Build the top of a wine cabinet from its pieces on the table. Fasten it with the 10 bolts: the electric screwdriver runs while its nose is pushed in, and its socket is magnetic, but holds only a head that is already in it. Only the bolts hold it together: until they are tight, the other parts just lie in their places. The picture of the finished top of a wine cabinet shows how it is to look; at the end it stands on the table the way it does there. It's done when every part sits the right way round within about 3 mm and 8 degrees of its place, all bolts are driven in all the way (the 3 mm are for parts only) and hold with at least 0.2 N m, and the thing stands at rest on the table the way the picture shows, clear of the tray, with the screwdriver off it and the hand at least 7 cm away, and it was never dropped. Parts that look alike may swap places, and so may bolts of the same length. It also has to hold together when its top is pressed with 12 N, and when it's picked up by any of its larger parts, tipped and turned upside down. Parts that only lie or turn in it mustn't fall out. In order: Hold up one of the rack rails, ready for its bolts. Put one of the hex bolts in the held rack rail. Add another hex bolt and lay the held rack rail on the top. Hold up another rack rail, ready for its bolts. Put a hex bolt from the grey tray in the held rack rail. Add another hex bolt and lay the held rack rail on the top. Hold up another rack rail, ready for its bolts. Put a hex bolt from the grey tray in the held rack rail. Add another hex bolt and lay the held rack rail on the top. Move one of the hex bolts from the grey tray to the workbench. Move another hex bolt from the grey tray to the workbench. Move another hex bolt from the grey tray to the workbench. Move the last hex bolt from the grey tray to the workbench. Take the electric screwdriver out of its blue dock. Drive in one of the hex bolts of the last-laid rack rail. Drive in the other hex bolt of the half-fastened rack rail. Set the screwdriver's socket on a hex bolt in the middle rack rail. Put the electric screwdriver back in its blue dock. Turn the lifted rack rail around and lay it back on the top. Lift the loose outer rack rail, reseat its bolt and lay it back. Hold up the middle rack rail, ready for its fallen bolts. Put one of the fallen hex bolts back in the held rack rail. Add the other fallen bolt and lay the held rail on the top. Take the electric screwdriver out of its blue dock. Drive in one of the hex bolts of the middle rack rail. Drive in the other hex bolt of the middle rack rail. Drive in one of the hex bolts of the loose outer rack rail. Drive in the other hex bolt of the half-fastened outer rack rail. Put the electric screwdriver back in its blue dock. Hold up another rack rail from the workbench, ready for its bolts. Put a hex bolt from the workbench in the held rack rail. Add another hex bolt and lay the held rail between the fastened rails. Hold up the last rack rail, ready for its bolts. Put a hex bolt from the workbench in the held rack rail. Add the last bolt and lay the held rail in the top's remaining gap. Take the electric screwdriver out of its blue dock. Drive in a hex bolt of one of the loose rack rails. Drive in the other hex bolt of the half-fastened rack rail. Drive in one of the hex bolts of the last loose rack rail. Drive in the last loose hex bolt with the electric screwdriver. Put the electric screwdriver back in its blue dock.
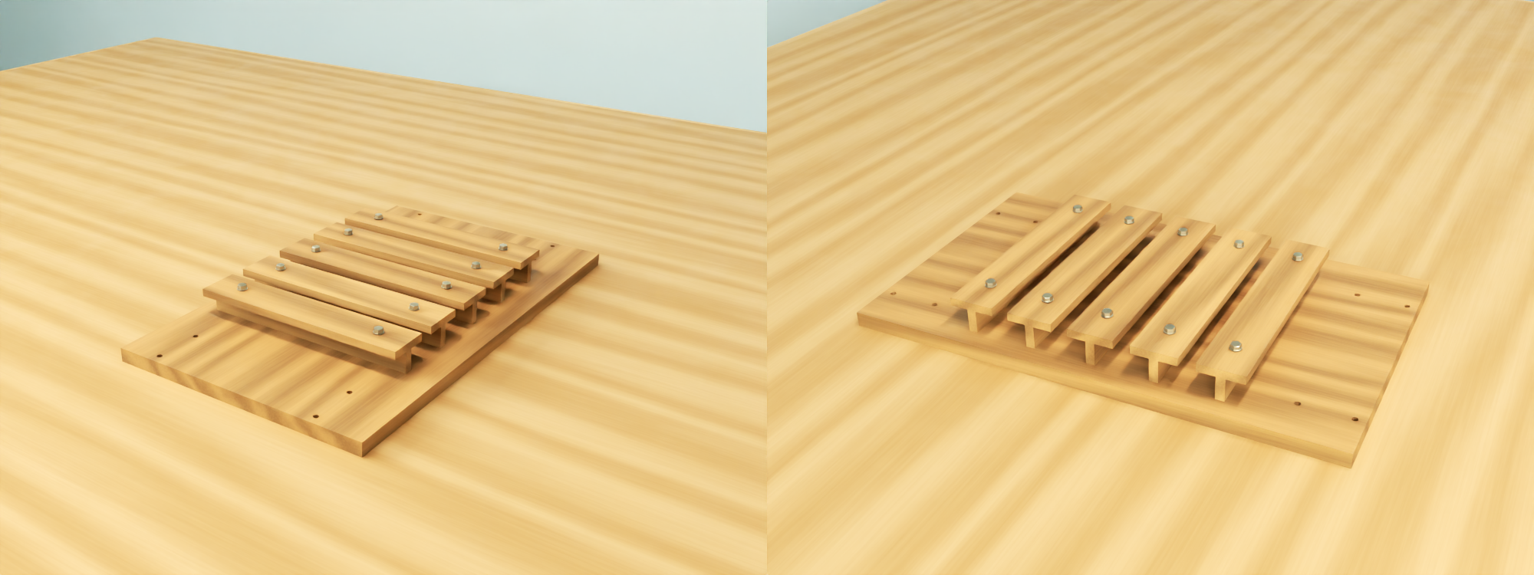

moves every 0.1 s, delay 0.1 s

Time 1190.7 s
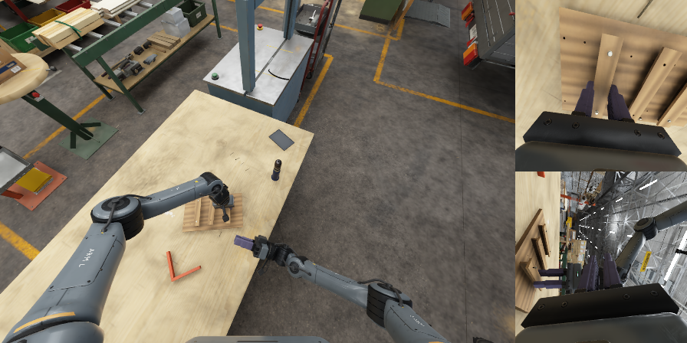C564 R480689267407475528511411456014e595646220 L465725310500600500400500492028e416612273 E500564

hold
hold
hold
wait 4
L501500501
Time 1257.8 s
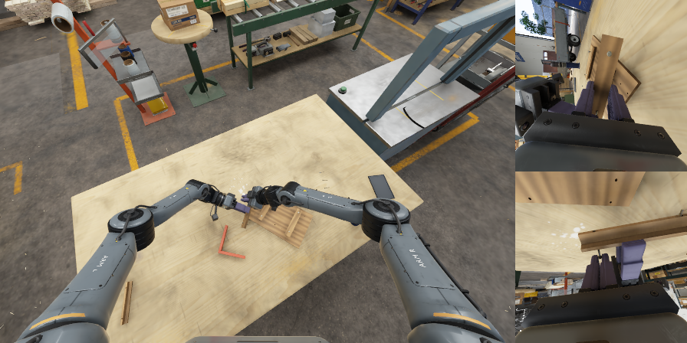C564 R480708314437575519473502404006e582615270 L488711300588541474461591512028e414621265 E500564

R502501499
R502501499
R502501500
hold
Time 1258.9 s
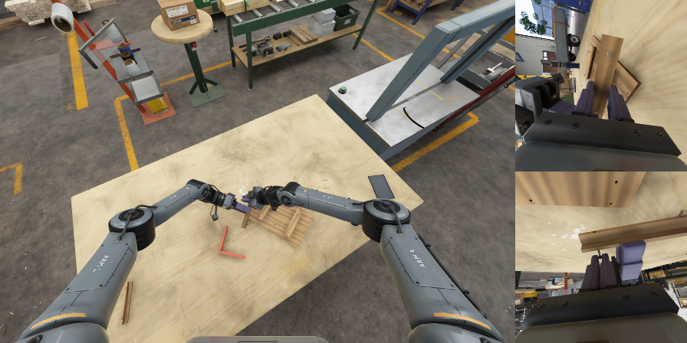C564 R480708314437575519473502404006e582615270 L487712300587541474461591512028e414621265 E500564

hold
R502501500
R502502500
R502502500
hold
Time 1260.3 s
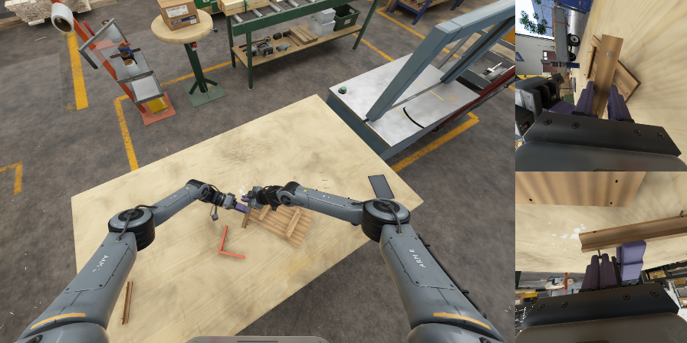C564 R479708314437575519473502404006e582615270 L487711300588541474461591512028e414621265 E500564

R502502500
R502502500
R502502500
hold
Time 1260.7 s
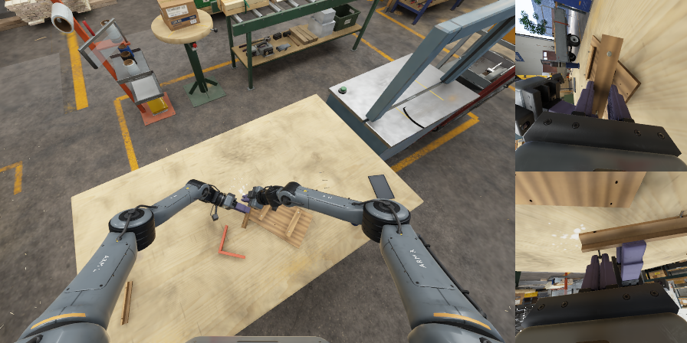C564 R480708314436575519473502404006e582615270 L488712300587541474461591512028e414621265 E500564

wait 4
R500501500
R499499501
R499498500
hold
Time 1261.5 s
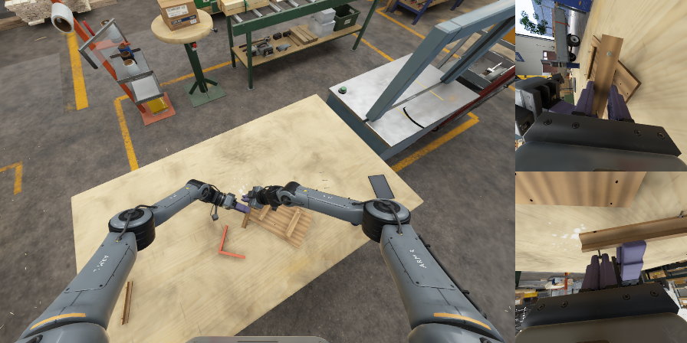C564 R480708314437575519473502404006e582615270 L488711300588541474461591512028e414621265 E500564

R501500499
R502501499
hold
R501500500
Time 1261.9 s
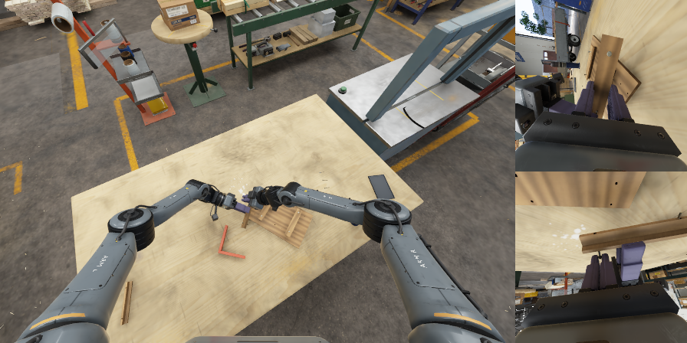C564 R480708314437575519473502404006e583615270 L488711300588541474461591512028e414621265 E500564

hold
hold
R500500500
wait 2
R501501500
R503502499
R505503499
R505503498
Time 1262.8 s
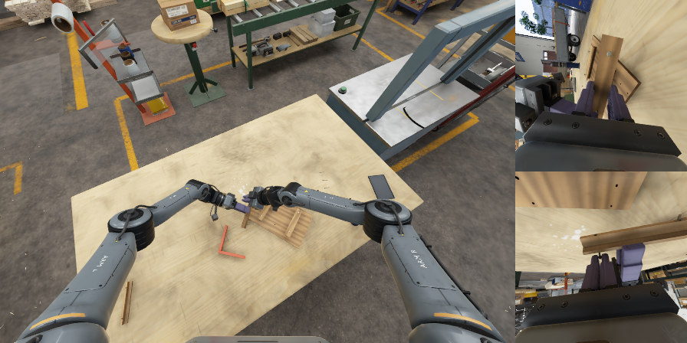C564 R481708314437575519473502404006e584615270 L487711300588541474461591512028e414621265 E500564

R505502498
R504502499
R503501499e501497501
R502501499
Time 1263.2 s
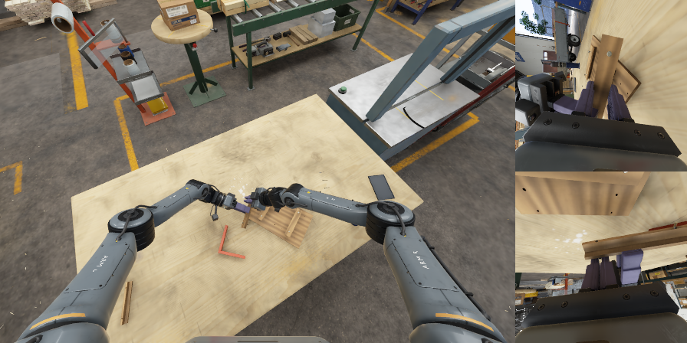C564 R483709313437575519473502404006e585615269 L488711300588541474461591512028e414621265 E500564

R501500500
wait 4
R500500500500500500515
R500500500500500500508
hold
hold
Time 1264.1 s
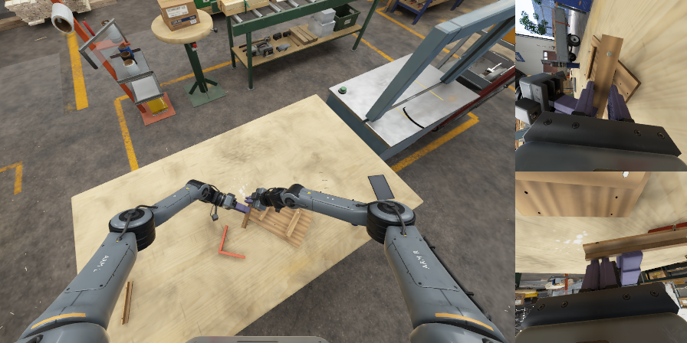C564 R484710313437575519473502404006e585615269 L488712300588541474461591512028e414621265 E500564

hold
hold
hold
R501499500
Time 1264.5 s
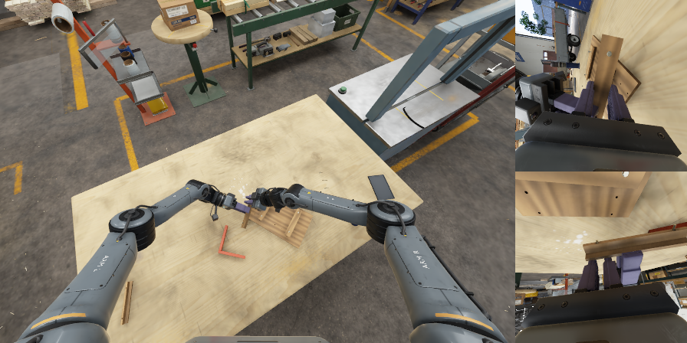C564 R484710313437575519473502404014e585615269 L488712300588541474461591512028e414621265 E500564

R502495499
R503489499
R507485499500501499500
R511481499499503498500
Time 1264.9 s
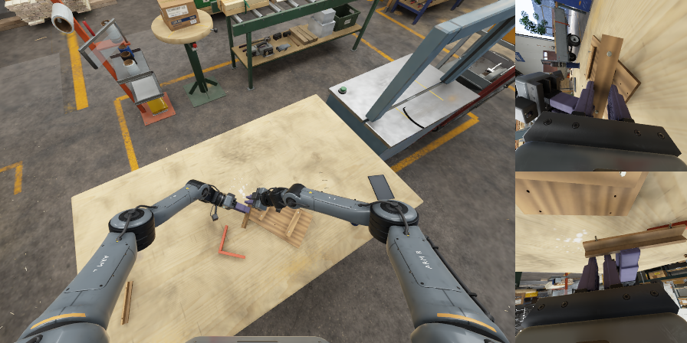C564 R485707312437575519473502404014e588613269 L487712300588541474461591512028e414621265 E500564

R517482499497505496500 L500500500500499501500
R523488498494508493500 L499500500500499504500
R527494499492512491500 L497501500501498510500
R530499500491514489500e508489503 L495502500503497516500
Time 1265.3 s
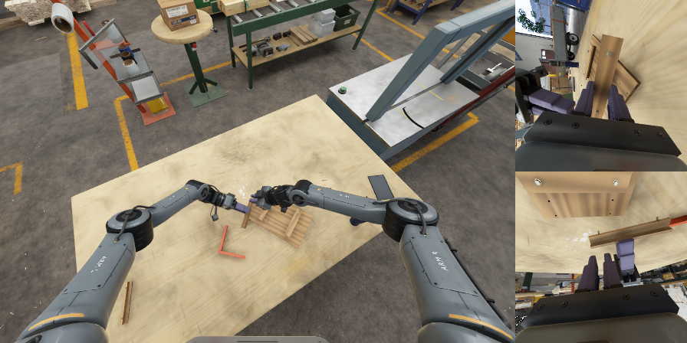C564 R494700312445581521463499407014e595608269 L487712300586545475457589512028e410620264 E500564

R532501499490515488500 L492502500504496522500
R534501499490516487500 L491501500504495526500
R534502498490516487500 L491500500504494527500e482484503
R534502498490515487500 L490500500504494528500
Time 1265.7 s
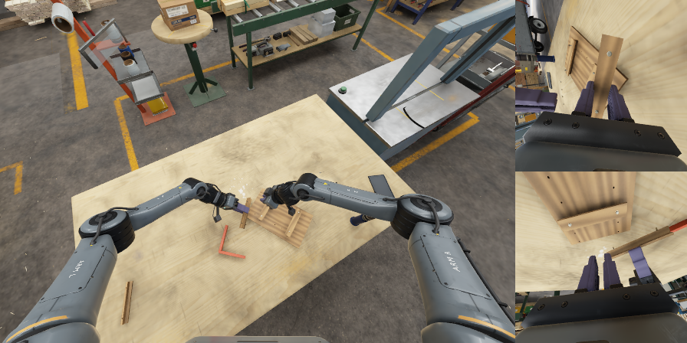C564 R509700311466592519442495419014e597604271 L484713300567573484428569512028e399614263 E500564

R533502499490515487500e495492507 L488500500505494529500
R533501498490516487500 L489500500505495529500
R532501497490515488500 L489500499504495528500
R531501497491514489500 L489499499504495526500
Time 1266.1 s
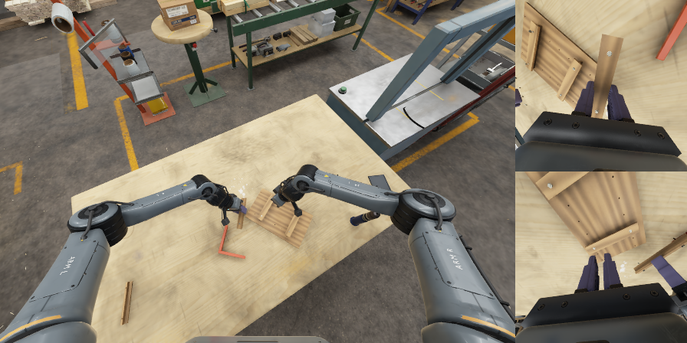C564 R524701310487599510423497436014e595602273 L479713300531595494405532508028e403610269 E500564

R526501497492512490500 L490498500503496522500
R517500498494509492500 L493498500502497517500
R510500499497506495500 L495499500502498511500
hold
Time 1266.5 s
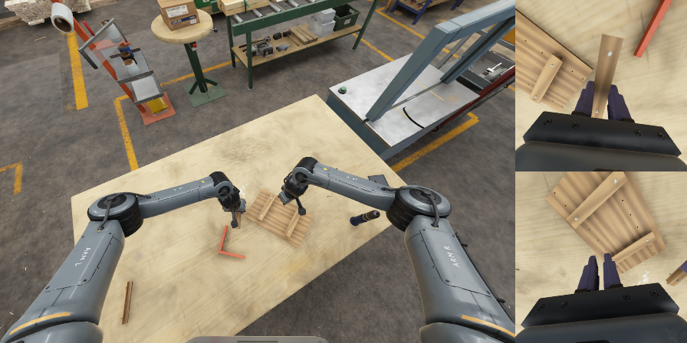C564 R534701309501600501414501449014e592601275 L475711300503600500400503503028e412609273 E500564

hold
hold
hold
B500500497
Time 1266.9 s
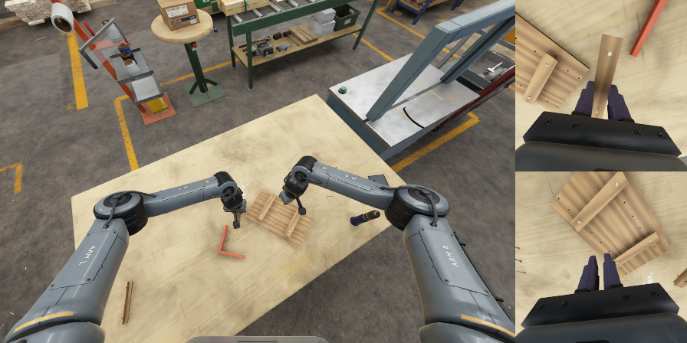C564 R535701309502600501413502450014e592601275 L475712300500600501400500503028e413609274 E500564

B500500487
B500500473
B500500459
B500499447
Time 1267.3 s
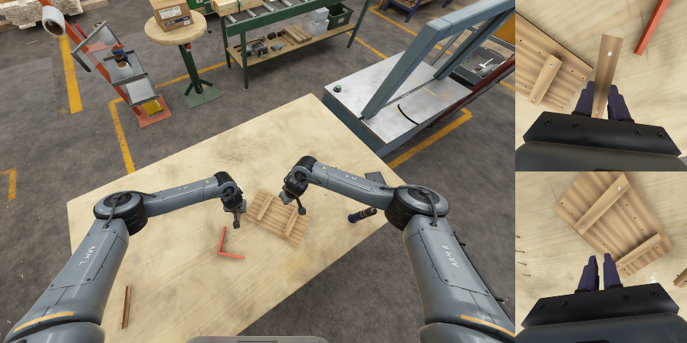C564 R538702308502600500411502454014e596602270 L478712301500600501400500507028e416610280 E500564

B500499438
B500500432
B500500429
B500500430
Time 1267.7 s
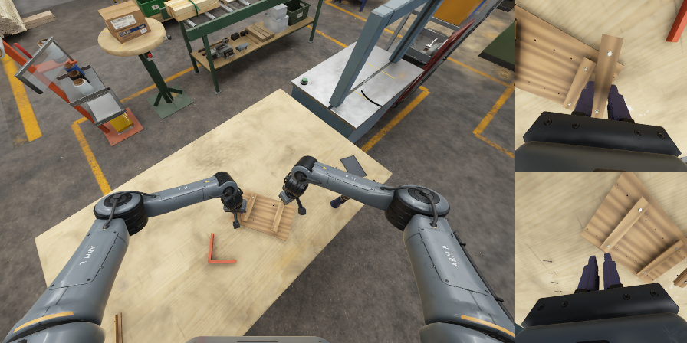C564 R544701305502600501411502455014e602601265 L484712299500600501400500508028e423609278 E500564

B500500435
B500500442
B501500452
B501500464
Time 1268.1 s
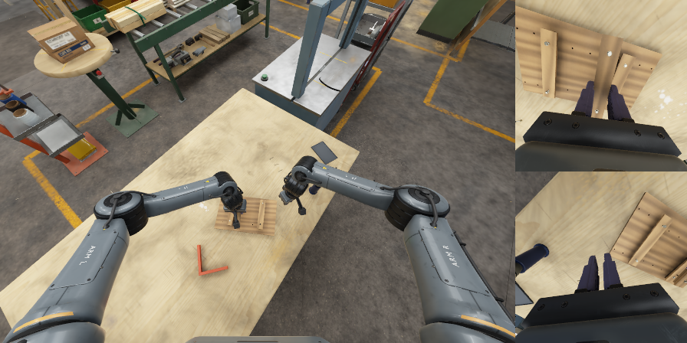C564 R541705307502600501411502454014e598605269 L480716301500600501400500507028e418613279 E500564

B500499479
hold
hold
hold
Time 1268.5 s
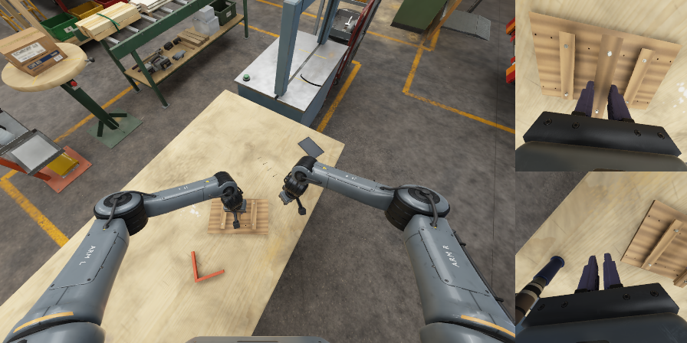C563 R536699315502600501414502450014e593599281 L476710305500600501400500502028e414607278 E500564

hold
hold
hold
hold
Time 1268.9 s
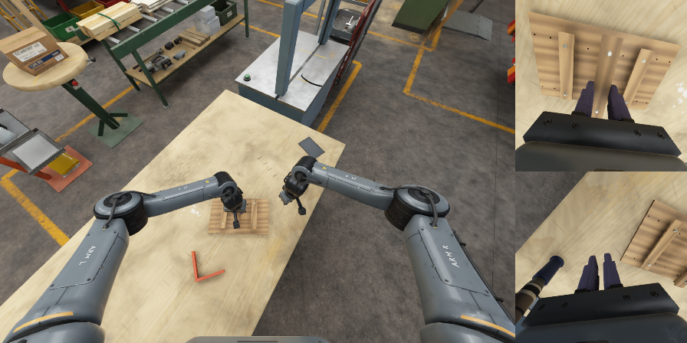C563 R536699315502600501414502450014e593599281 L476710305500600501400500502028e414607279 E500564

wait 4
L500501501
L500502503
L501506504
L501510504
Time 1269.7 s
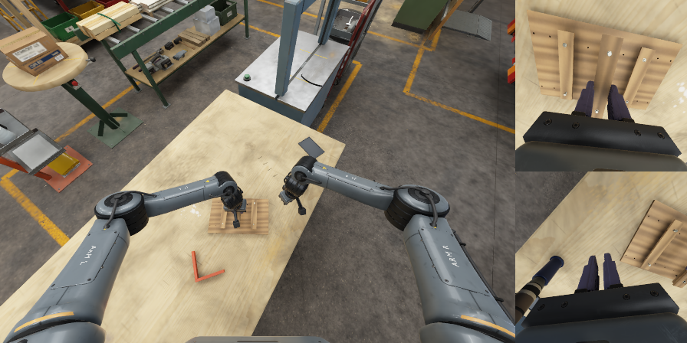C563 R536699315502600501414502450014e593599281 L476711306500600501400500502028e415608279 E500564

L500513503
L499515502
L500512501
L501507500
